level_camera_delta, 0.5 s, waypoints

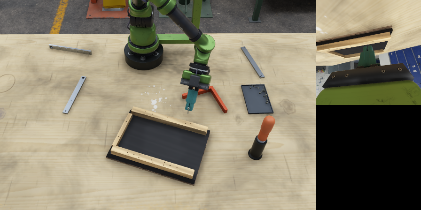R 112 893 741, -22 76 -62, 94 0 -34, 2. Camera 983, 0 77 64, 100 0 0

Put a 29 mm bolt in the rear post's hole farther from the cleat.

R498507492500500500498
